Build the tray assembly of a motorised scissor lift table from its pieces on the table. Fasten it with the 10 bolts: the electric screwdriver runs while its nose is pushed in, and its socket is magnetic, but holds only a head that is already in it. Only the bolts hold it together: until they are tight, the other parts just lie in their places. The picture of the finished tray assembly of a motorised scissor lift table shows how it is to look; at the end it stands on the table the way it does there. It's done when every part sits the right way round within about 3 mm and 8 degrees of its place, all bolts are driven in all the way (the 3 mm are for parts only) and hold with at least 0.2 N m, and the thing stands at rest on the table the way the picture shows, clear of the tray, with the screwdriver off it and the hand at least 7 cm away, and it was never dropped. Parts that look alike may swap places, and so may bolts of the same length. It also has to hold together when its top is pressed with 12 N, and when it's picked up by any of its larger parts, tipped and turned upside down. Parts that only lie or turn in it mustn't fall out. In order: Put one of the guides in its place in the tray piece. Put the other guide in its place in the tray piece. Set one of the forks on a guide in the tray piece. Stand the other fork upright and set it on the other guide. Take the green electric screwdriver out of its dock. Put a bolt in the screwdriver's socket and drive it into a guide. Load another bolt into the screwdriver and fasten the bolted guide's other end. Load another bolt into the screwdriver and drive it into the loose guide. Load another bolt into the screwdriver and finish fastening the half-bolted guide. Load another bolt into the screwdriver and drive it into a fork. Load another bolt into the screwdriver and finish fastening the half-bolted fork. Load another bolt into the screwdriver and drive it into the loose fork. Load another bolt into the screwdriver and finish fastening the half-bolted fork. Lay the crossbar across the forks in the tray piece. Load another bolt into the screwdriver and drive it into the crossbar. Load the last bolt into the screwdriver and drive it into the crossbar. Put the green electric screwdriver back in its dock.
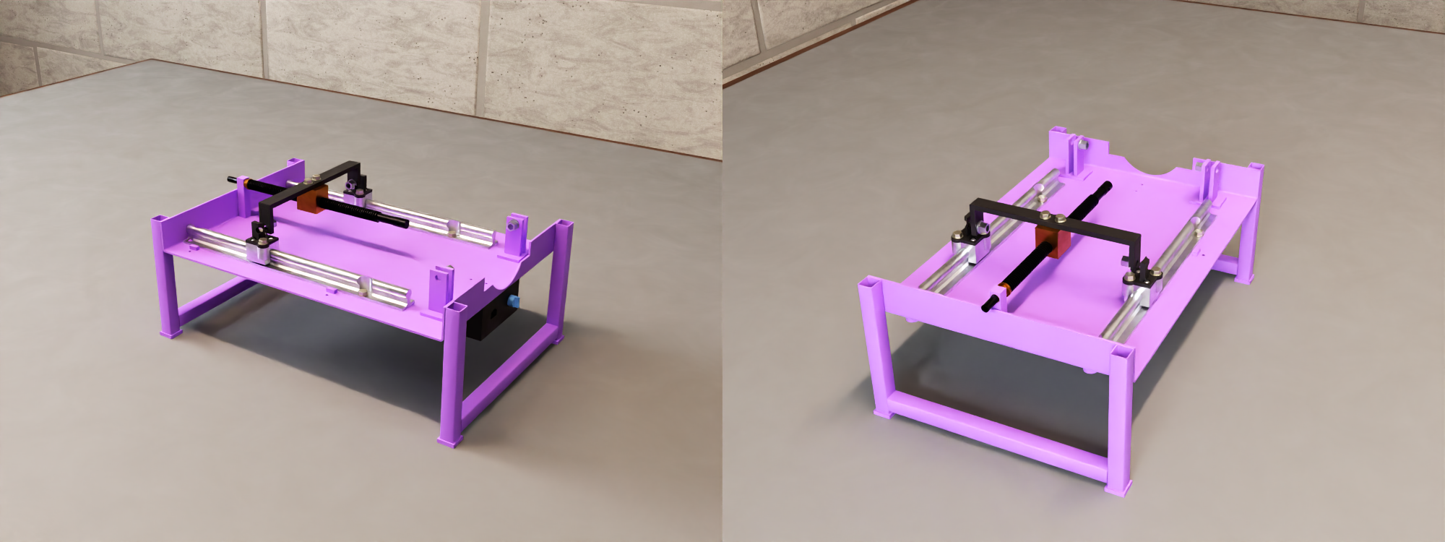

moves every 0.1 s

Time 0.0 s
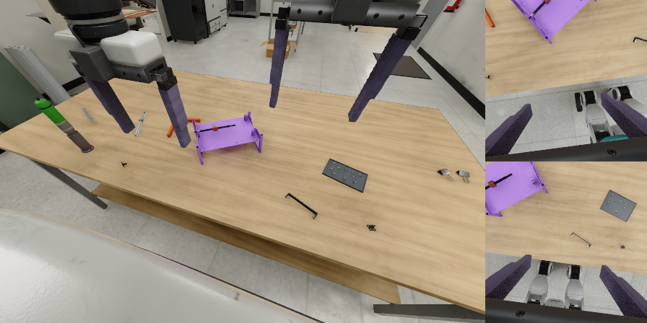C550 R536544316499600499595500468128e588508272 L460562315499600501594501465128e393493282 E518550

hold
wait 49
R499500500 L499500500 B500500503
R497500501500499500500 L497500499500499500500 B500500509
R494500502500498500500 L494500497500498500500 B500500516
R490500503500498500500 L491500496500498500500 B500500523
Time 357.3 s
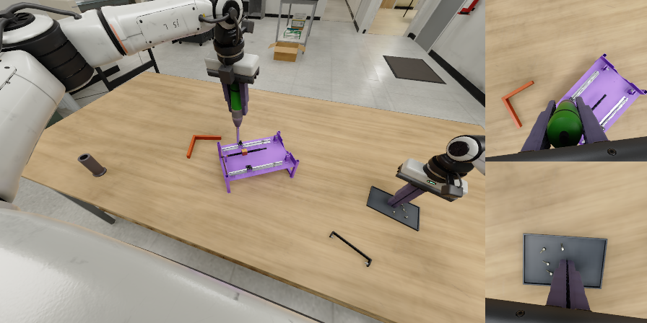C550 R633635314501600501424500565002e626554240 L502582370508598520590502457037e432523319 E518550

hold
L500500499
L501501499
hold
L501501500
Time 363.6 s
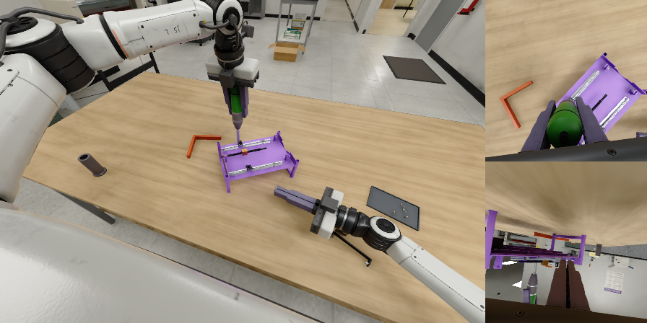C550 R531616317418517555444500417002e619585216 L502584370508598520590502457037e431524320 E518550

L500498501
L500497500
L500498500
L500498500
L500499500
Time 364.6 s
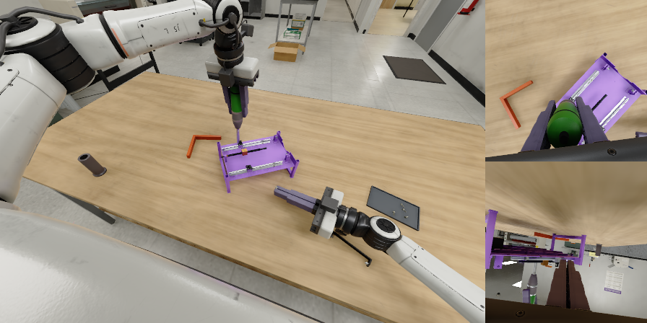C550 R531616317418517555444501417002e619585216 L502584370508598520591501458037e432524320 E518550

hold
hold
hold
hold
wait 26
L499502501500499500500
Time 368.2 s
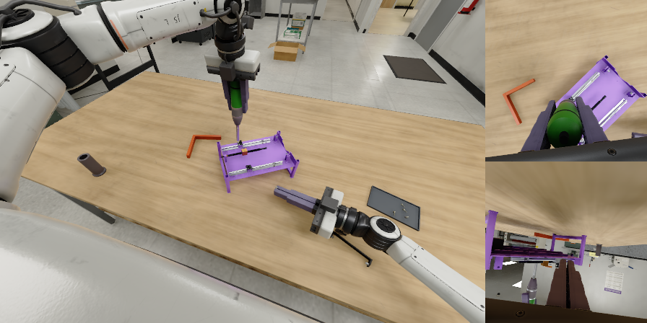C550 R531616317418517555444500417002e619585215 L502579370506598520593502462037e433521319 E518550

L505468490501494500500
L509476483501492500500
L515486473500488500500
L519494464499483500500
L522500459500479500500
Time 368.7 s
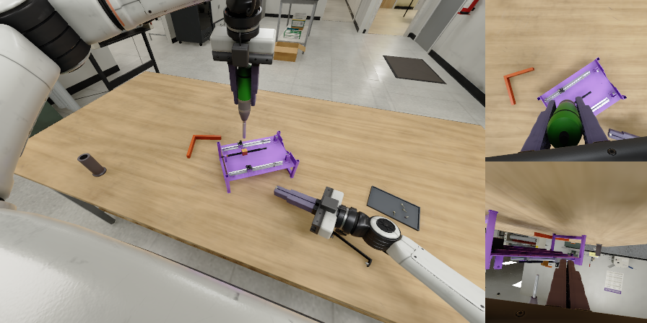C550 R531616317418517555444500417002e619585215 L508569358502598521598502482037e437515318 E518550

L524503459500477500500
L525504458499476500500
L524505457499475500500
L523506457500475499500e527492497
L521506458500475499500
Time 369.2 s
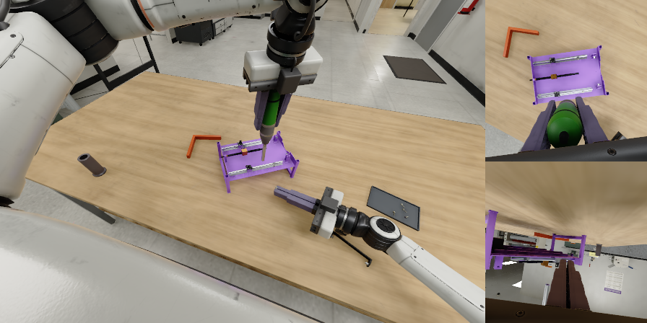C550 R531616317418517555444500417002e619585215 L521572335492598520596502528037e451511317 E518550

L518508464500479500500
L514512472500484500500
L509515482499489500500
L504516491499494500500
L502513496
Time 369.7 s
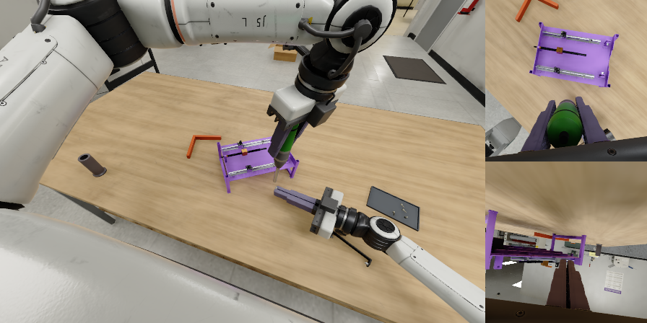C550 R531616317418517555444500417002e618585215 L528578322486598517585503553037e461513316 E518550

L501507499500499499500
L500502500
L499500500500500500500
hold
hold
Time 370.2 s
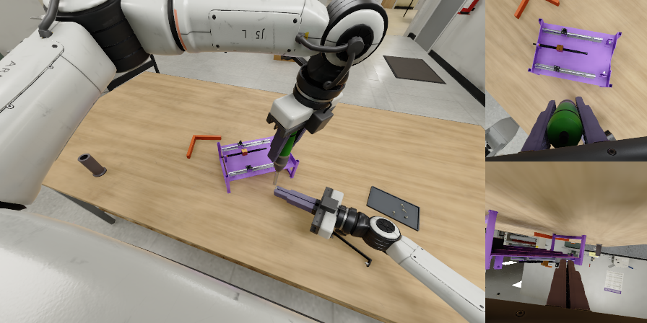C550 R531616317418517555444500417002e618585215 L528582322487598517584502554037e461514317 E518550

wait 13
L501499499
L502499498
L502500496
L503501495
L503502496
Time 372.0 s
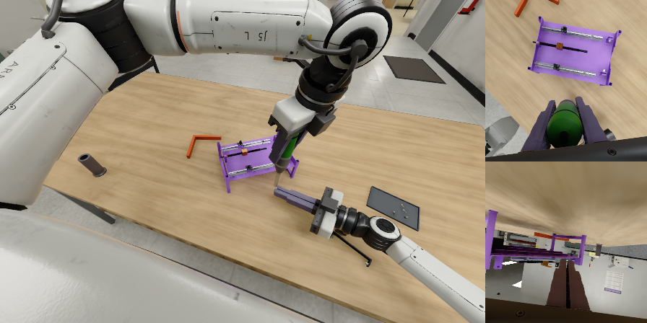C550 R531616317418517555444500417002e619585215 L529582320487598517584502554037e462514317 E518550

R500499500 L502502498
L501502499
hold
L500500500500503500500
L500500500500509500500
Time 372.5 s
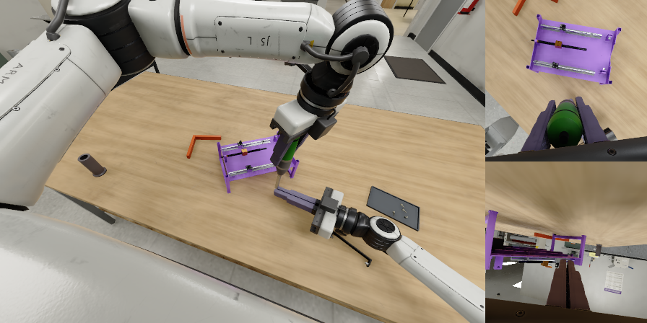C550 R531616317418517555444500417002e619585216 L529583320487598517585502552037e462515317 E518550

L501500501500516500500
L502500501500522500500
L502500501500525500500
L502500500500526500500
L503500500500527500500
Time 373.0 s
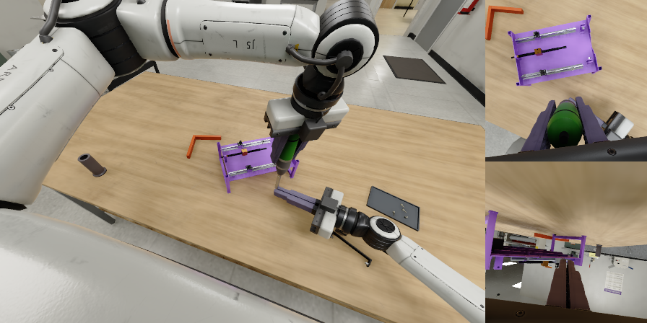C550 R531616317418517555444500417002e619585216 L530583320495598521599502514037e458516318 E518550

L503500500500527500500
L502500499500526500500
L502500499500526500500
L502499499500526501500
L503499499500526500500
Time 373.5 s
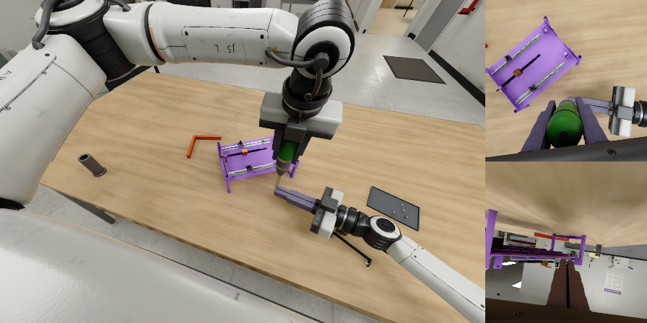C550 R531616317418517555444501417001e619585216 L532584320506598521593502463037e453518319 E518550

L502499498500527500500
L501499498500527500500e491502501
L501499499499523501500
L501499499500517501500
L501499499500510500500
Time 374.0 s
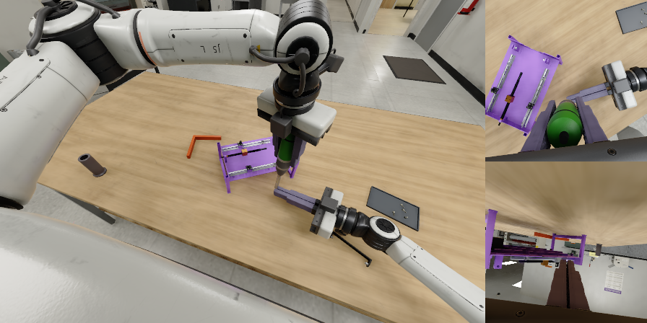C550 R531616317418517555444500417001e619585215 L533584319514598516568502426037e448520320 E518550

L500498499500504500500
hold
hold
L500499500
hold
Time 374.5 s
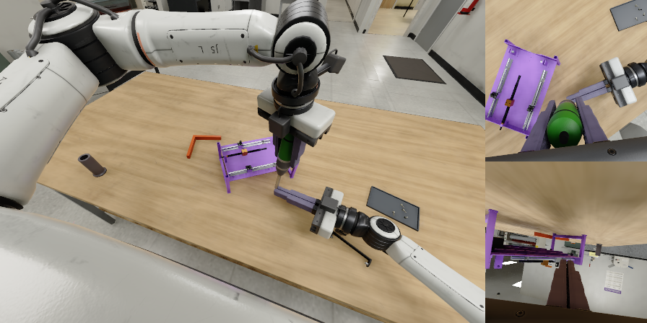C550 R531616317418517555444500417001e619585215 L533584319515598516565502424037e448521320 E518550

hold
hold
hold
hold
hold
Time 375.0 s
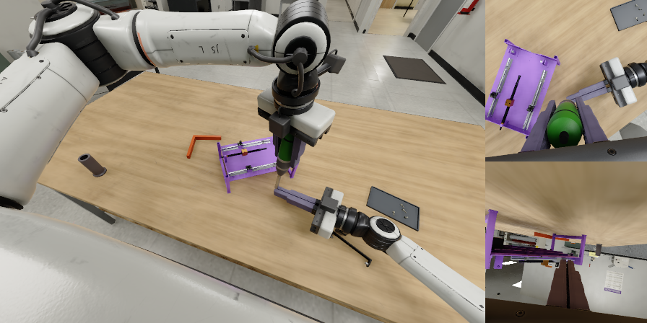C550 R531616317418517555444500417001e618585215 L533584319515598516565502424037e448521320 E518550

hold
hold
hold
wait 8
R500501500500500500514
hold
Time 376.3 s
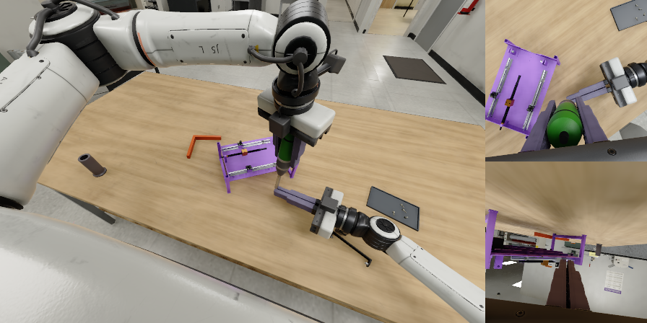C550 R531616317418517555444500417002e618585215 L533584319515598516565502424037e448521320 E518550

hold
hold
R501499499 L500497500
R504497497 L500495500
R509496495499500499500 L499492500
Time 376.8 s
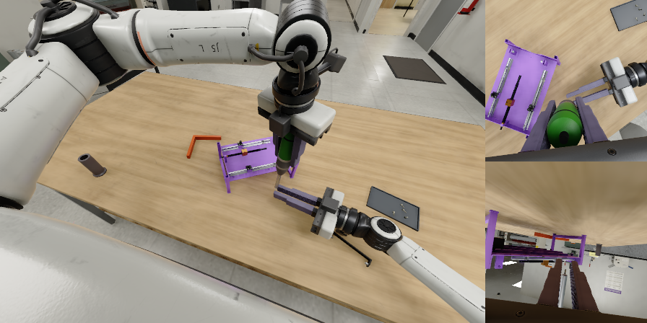C550 R532616316418517555444500417016e619585215 L533583319515598516565502424037e448520320 E518550

R516496492498500498500 L498486503500499500500
R525497491496501496500 L495482509500498500500
R535499492494501493500 L491481518500496500500
R542502493491500490500 L486482526500494500500
R547504496489500487500 L482485534500491500500
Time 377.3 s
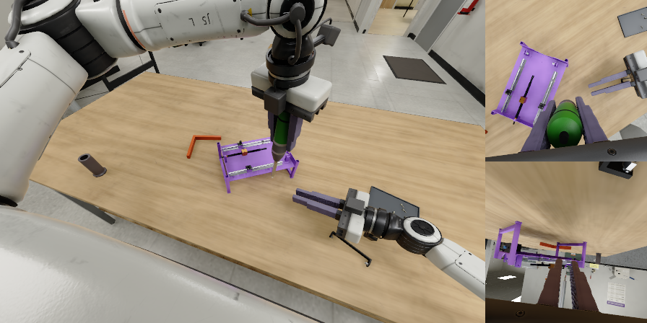C550 R547615312421531554443498418016e628572210 L529575326514598516569502428037e444517319 E518550

R549506497488500485500 L479488538500490500500
R550507497489500483500 L477490540501490500500
R551506496490498482494 L477490541501490500500
R553506495491497481500 L477491541500490500500
R554507494493495480500 L477493540500490500500
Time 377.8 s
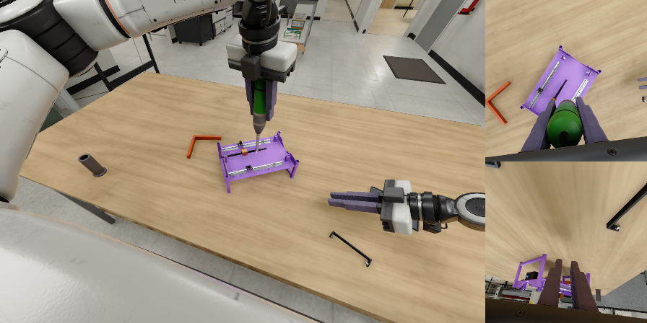C550 R575618310436564543444500417016e634556211 L517570349511598518582502443037e438517319 E518550

R553506493494493480504 L478494538501490500500
R552505493494491480500 L479497534501491501500
R553504494495488479500 L482504528501493500500
R553504495496485478500e500490515 L487512521501495500500
R552505495496483479500 L492518513500496500500
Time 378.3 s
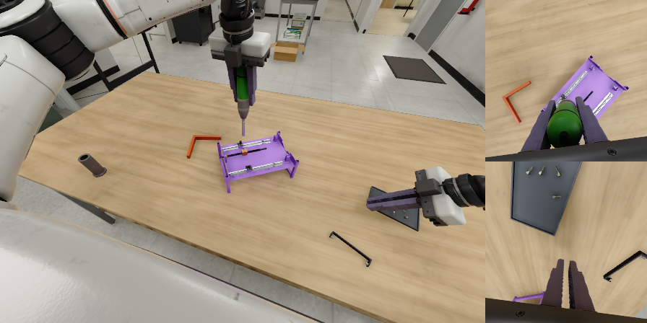C550 R605621306460588525464510407010e635550215 L507572366508598520590502456037e435519319 E518550

R553505495495481479500 L497519506
R553505494494478479500 L499516502
R551505495494476481500 L500510500
R545507496494477483500 L501505499
R537509497495481486500 L501501499
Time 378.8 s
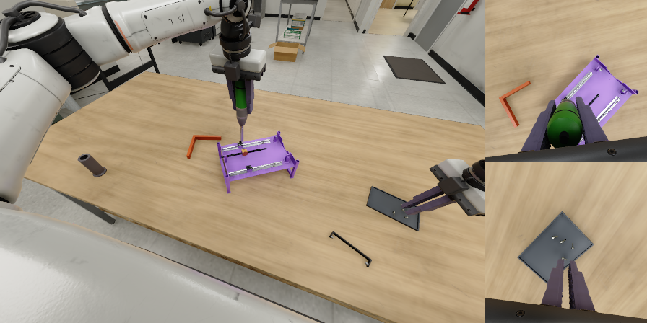C550 R633624303488599504506505400010e633548226 L506580368508598520590502457037e434523320 E518550

R526510498497486490500
R516510499498491494500
R507509499499496497500
R502507500
R500504500e501498500
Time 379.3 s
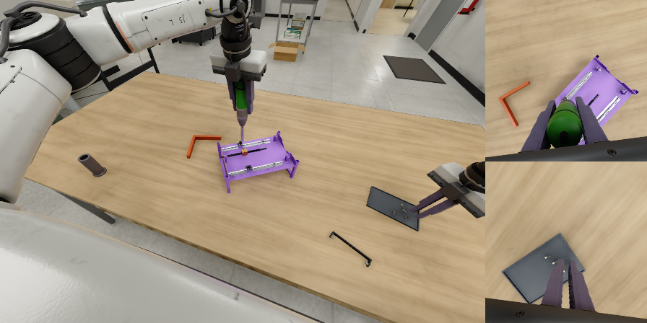C550 R641629302498600500521500402010e632549229 L506580368508598520590502457037e434523320 E518550

R499501500 Le500496499
hold
hold
hold
hold
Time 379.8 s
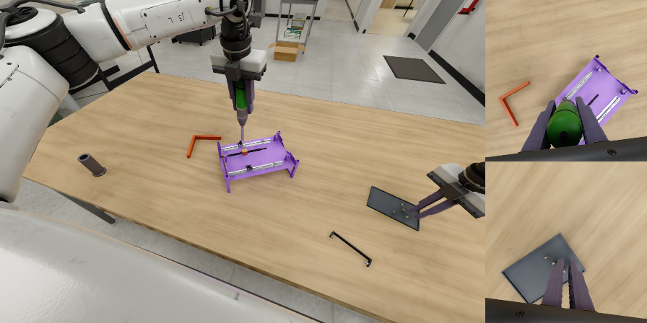C550 R641629302498600500521500402010e632548229 L506579368508598520590502457037e434522319 E518550

hold
hold
hold
hold
hold
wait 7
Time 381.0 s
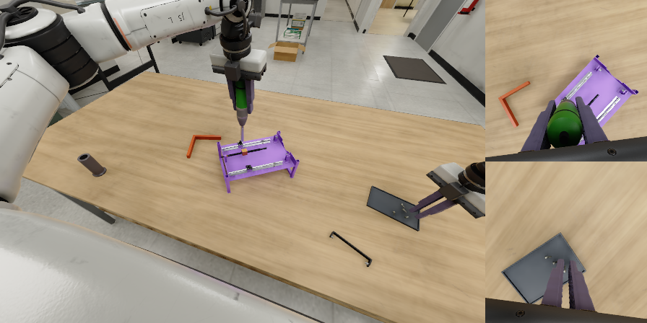C550 R641629302498600500521500402010e632548229 L506579368508598520590502457037e434522320 E518550

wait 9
R499500500 L500499500
R497502500
R495504499500501500500 L499500500
R492505498500503500500
R492506498500503500500 L498500499
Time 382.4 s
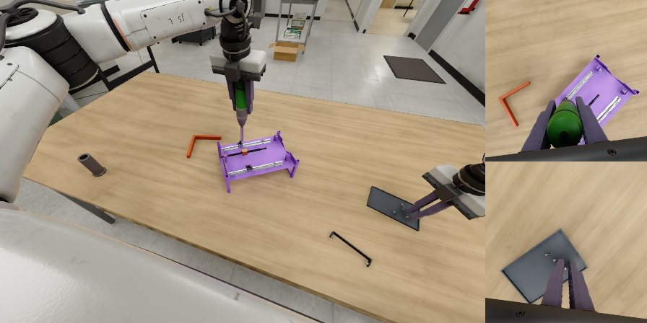C550 R639630302498600500519500402010e632548229 L506580368508598520590502457037e434522320 E518550

R492507498500502500500 L499501499
R494507498500502500500 L500502499
R497507499 L501503500
R499505500 L501503500
R500504501 L500502500
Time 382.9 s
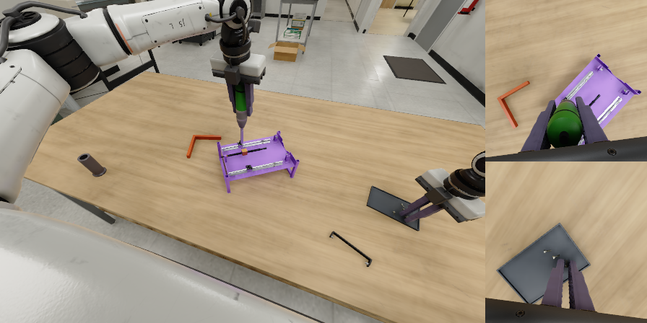C550 R636634301498600500516500401010e632550228 L506582368508598520590502457037e434523320 E518550

R500502500500500500490 L500501500
hold
hold
L500499500
R500500500 L499500500
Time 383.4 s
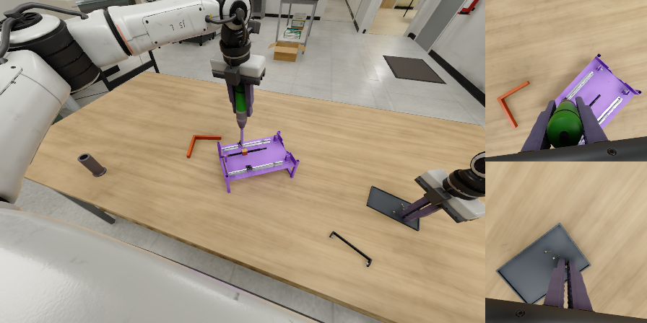C550 R636634301498600500516500401006e632550229 L506582368508598520590502457037e434523320 E518550

hold
R500499500 L499500499
R500497500500501500500 L500500499
R500495500500505500500
R500495500500514500500 L501501499
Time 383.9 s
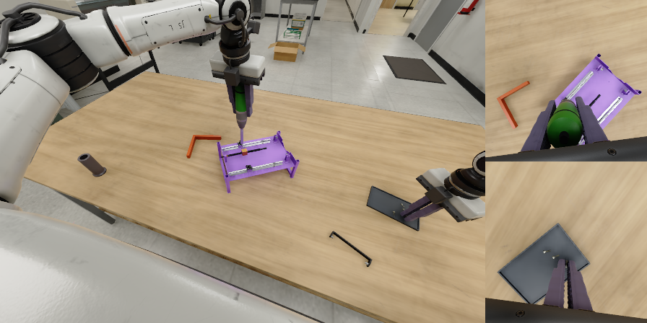C550 R636633301498600500510500400006e632550229 L506582368508598520590502457037e434523320 E518550

R499496500500523500500
R499499500500529500500 L500501500
R499502500500528500500 L500501501
R499505500500519500500
R499505500500510500500
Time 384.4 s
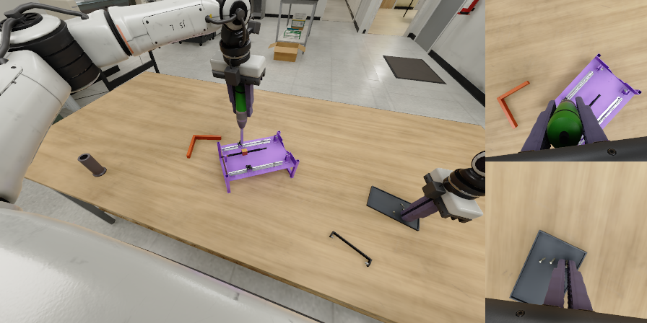C550 R636634301499600500467500406006e632550228 L506582368508598520590502457037e434523320 E518550

R500504500 L499501500
R500502500500501500514
R500501500500500500504
L500501500
hold
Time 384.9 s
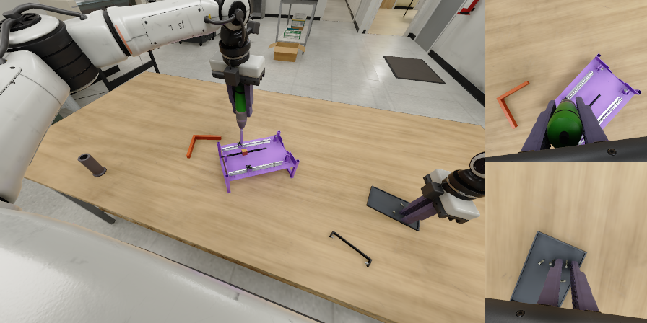C550 R636634302499600501465500406020e632551228 L506582368508598520590501457037e434523320 E518550

hold
hold
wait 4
R500499500
R500496500
R501493499
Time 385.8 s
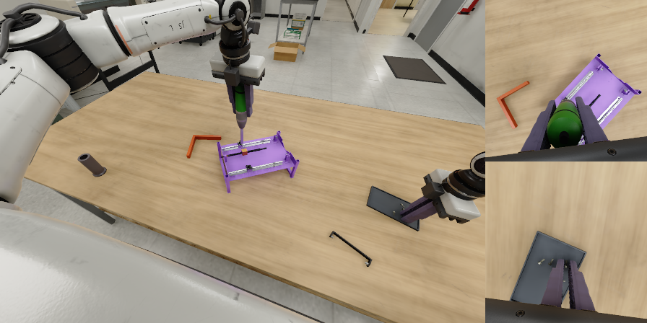C550 R636634301499600500465500406010e632551228 L506582368508598520590502457037e434523320 E518550

R505490498
R508489496500500500503
R510491496
R508495497
R504498499500500500497
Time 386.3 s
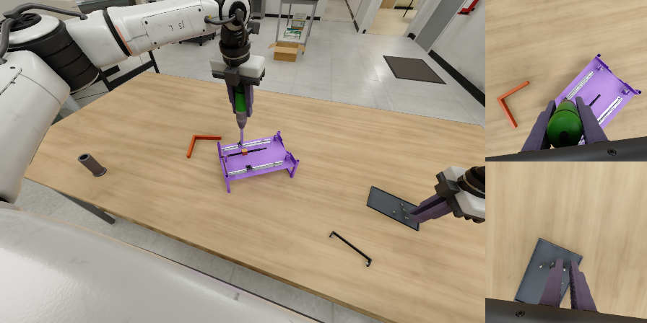C550 R640629300499600501465500406013e633549226 L506582368508598520590502457037e434523320 E518550

hold
hold
hold
hold
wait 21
R500501500 L500502500
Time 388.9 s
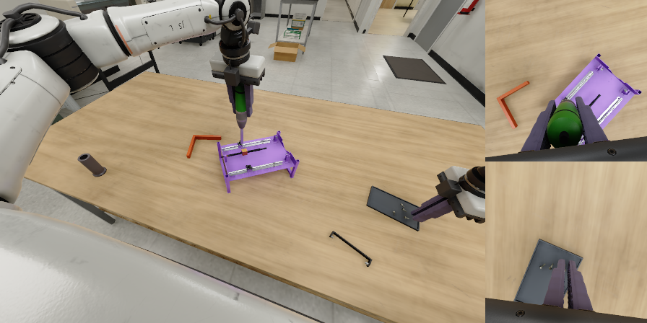C550 R640629300499600501465500406007e633549226 L506582368508598520590502457037e434523320 E518550

R500504500 L500503500
R499507501 L500505500
R498510501 L500507500
R499510501 L500507500
R500508500
